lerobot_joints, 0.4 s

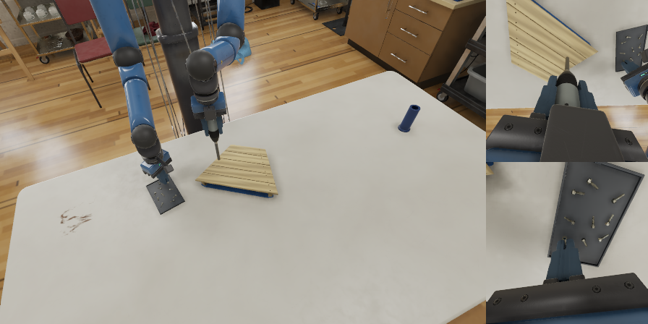R joints 5 -1 78 0 -76 140, 413 -247 30, 1 -1 -100, 58 -81 1, 2. L joints -33 19 91 0 -111 20, 469 -37 247, -1 0 -100, -22 -98 0, 33. Torso joints 821. Base. Camera 1102 -160 832, -61 20 -76, 38 92 -6
{"right_j1.pos": 5.1, "right_j2.pos": -1.0, "right_j3.pos": 77.8, "right_j4.pos": -0.3, "right_j5.pos": -76.1, "right_j6.pos": 139.5, "right_grip.pos": 2, "left_j1.pos": -33.0, "left_j2.pos": 19.2, "left_j3.pos": 91.0, "left_j4.pos": 0.0, "left_j5.pos": -110.5, "left_j6.pos": 20.5, "left_grip.pos": 35, "t1.pos": 821.2, "forward.pos": 0.0, "left.pos": 0.0, "turn_left.pos": 0.0}

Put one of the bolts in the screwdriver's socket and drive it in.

{"right_j1.pos": 3.9, "right_j2.pos": -4.6, "right_j3.pos": 83.7, "right_j4.pos": -1.4, "right_j5.pos": -73.5, "right_j6.pos": 121.9, "right_grip.pos": 0, "left_j1.pos": -33.1, "left_j2.pos": 19.2, "left_j3.pos": 91.2, "left_j4.pos": 0.0, "left_j5.pos": -110.7, "left_j6.pos": 20.5, "left_grip.pos": 0, "t1.pos": 821.3, "forward.pos": 0.0, "left.pos": 0.1, "turn_left.pos": 0.0}
